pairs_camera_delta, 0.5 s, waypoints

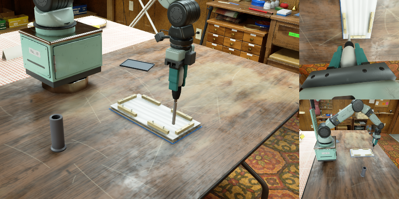R 86 -48 1110, -5 89 45, 56 -35 75, 35. Camera 655, 5 -89 -46

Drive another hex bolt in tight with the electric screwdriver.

position x=-25 y=+1 z=-2 rotation rx=+0.1 ry=-0.1 rz=+0.1 grip=-10
